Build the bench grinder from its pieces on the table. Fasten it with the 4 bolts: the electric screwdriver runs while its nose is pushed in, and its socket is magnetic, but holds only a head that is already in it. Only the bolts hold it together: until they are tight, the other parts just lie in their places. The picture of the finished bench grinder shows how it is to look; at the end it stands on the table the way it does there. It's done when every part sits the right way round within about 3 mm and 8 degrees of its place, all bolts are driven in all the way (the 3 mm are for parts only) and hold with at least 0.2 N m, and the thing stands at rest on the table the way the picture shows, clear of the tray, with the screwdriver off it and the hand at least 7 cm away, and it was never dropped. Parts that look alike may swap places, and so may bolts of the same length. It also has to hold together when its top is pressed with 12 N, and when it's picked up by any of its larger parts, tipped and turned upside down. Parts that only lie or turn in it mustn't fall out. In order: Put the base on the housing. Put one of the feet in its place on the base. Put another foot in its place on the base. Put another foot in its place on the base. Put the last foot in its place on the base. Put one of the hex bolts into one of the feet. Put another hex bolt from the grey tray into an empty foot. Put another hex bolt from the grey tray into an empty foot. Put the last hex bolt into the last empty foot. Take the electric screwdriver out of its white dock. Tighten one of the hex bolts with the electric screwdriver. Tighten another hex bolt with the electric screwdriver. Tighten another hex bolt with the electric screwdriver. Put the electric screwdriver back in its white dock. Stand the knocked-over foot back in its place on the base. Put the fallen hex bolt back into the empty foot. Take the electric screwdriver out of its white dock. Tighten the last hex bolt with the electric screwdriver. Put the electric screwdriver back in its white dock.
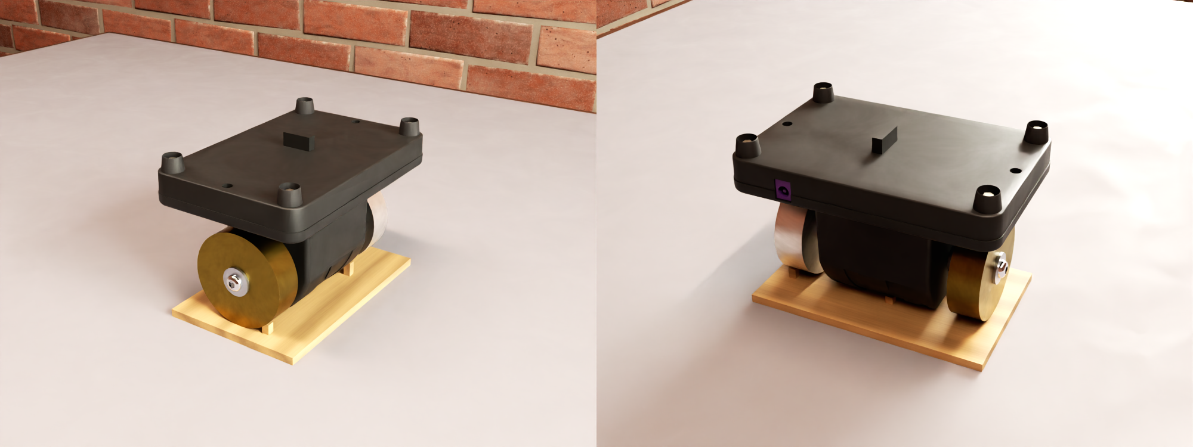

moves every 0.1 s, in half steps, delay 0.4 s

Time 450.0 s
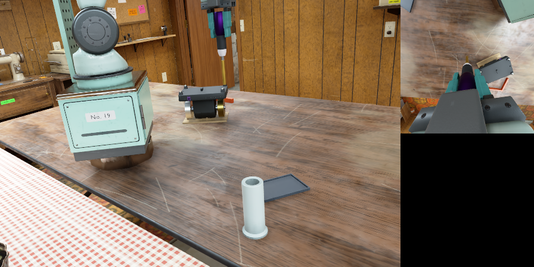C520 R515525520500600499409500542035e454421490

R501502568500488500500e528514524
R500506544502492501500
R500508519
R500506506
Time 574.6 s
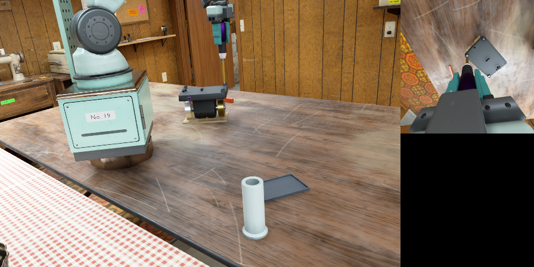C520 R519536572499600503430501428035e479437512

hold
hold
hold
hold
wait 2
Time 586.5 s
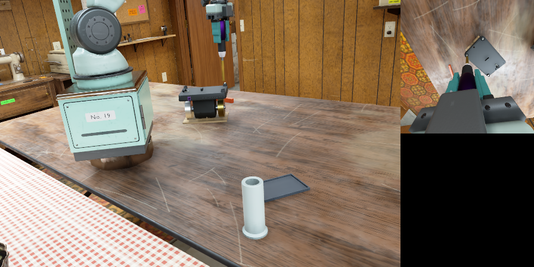C520 R518534572498600502430501428035e478437512

R500492500
hold
hold
hold
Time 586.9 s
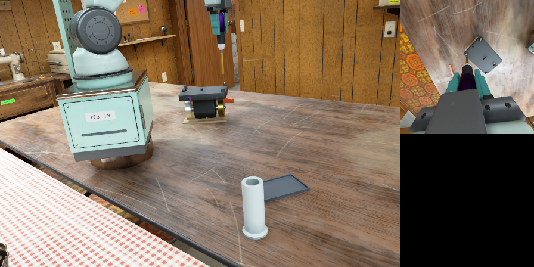C520 R518527572499600500430499428035e475435512

hold
hold
hold
hold
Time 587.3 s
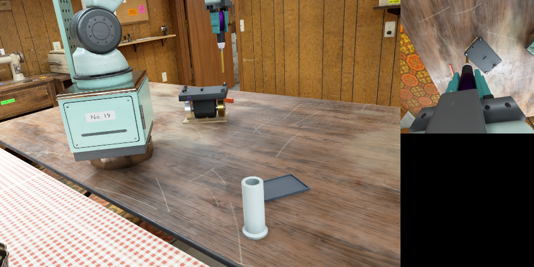C520 R518526572499600499430499428035e475435512

hold
hold
hold
hold
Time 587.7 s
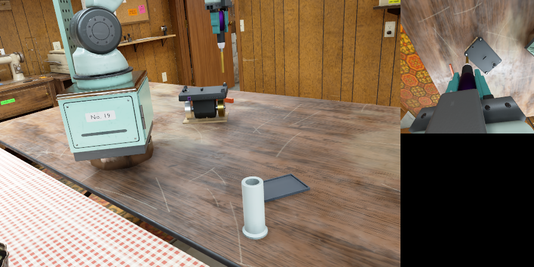C520 R518526572499600499430499428035e475435512

hold
hold
hold
hold
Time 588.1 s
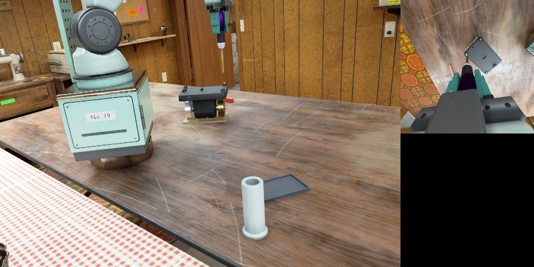C520 R518526572499600499430499428035e475435512

hold
hold
hold
hold
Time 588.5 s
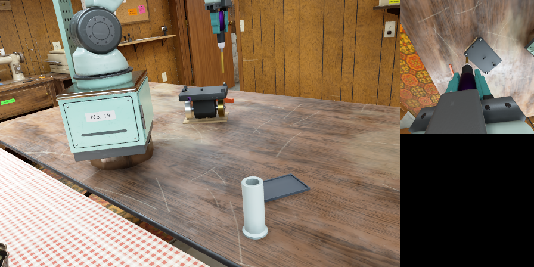C520 R518526572499600499430499428035e475435512

hold
hold
hold
hold
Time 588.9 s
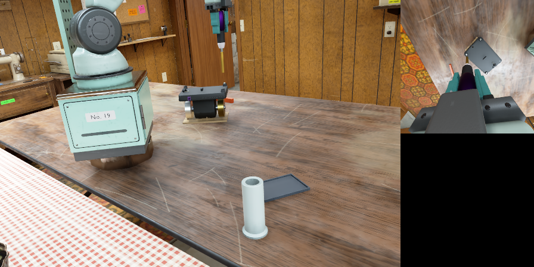C520 R518526572499600499430499428035e475435512

hold
hold
hold
hold
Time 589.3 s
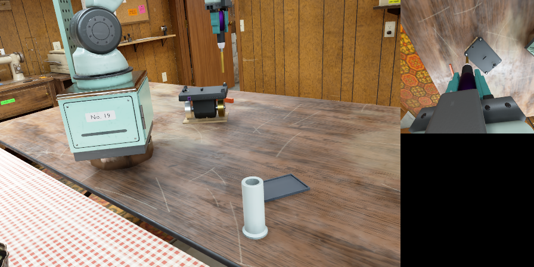C520 R518526572499600499430499428035e475435512

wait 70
R500500500
R500502500
R502508501
R501512503
R501518503
R500522500
R500524500
R502522501
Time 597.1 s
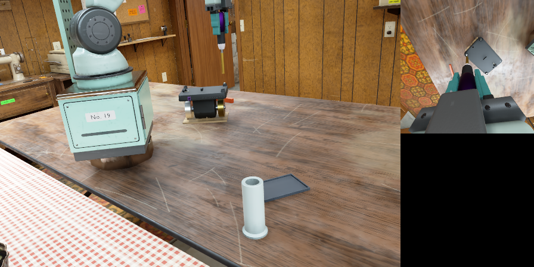C520 R518527572499600499430499428035e476435512

R500514500
R500508500
hold
R500500500
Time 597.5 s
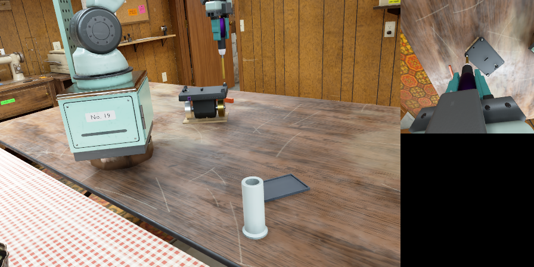C520 R518533573499600499430499428035e477437513

hold
hold
hold
hold
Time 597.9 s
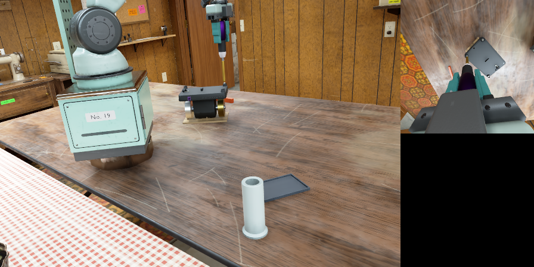C520 R518535573499600499430499428035e478438514

hold
hold
hold
hold
hold
hold
hold
hold
hold
hold
R501498498
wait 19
R502500501
R502502501
R500504500
R498506499
R500506500
R500504500
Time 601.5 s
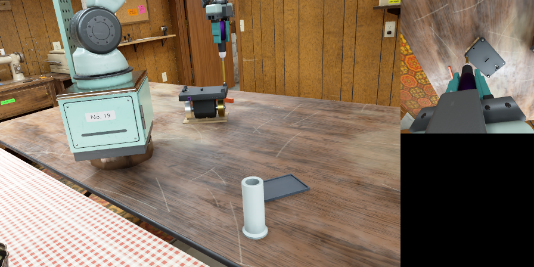C520 R519535573499600499430499428035e478438514

R500504500
R498506499
hold
R500506500
